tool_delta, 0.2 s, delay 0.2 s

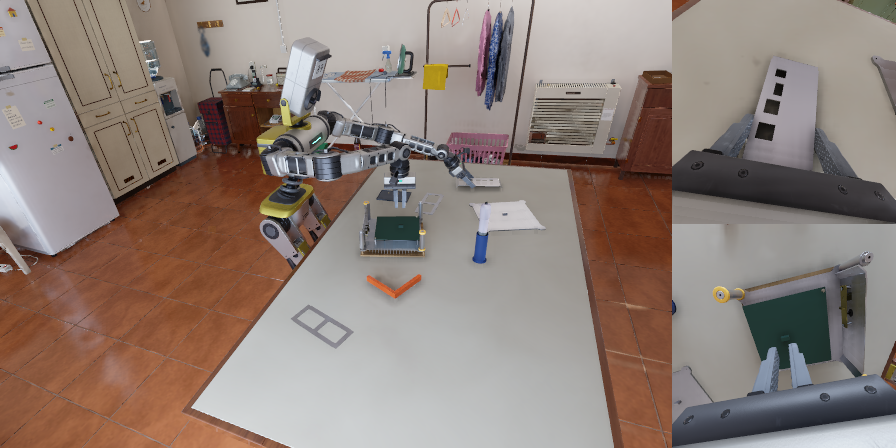R 172 704 1266, 0 100 0, -99 0 15, 16. L 579 857 1711, 68 72 -15, -21 0 -98, 82. Base. Camera 873, -5 52 85, 100 9 0

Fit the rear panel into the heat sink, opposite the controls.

R500500500500500500500 L508500492500500500488
